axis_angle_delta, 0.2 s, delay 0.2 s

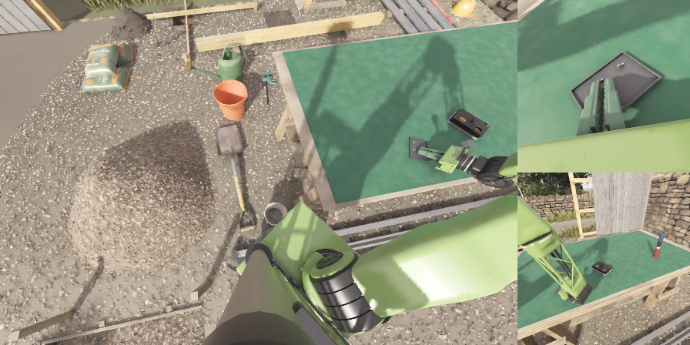R 773 4 11, 3 87 -49, 100 -2 1, 6. Base. Camera -21 235 713, 25 26 -93, 72 -69 0

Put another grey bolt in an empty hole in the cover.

position: 3.7 -0.2 3.1; rotation: -0.32 -0.69 0.65 19.1; gripper: 0.2
